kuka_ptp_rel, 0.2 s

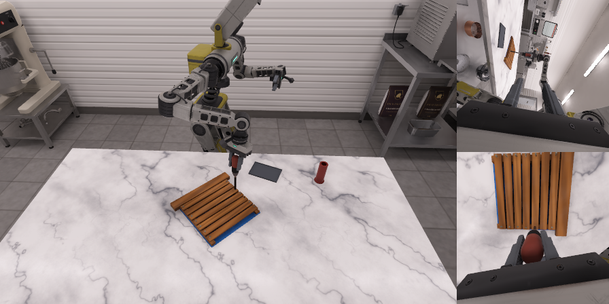R joints 80 102 -91 115 -102 87 123, 274 -515 180, -7 -20 -98, -94 34 0, 32. L joints -10 33 5 115 123 -80 -165, 309 142 238, 0 -100 1, 0 1 100, 40. Torso joints 435. Base. Camera 524 -1324 987, -25 72 -65, 95 32 -1

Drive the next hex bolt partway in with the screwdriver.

R: GRIP(0.0)
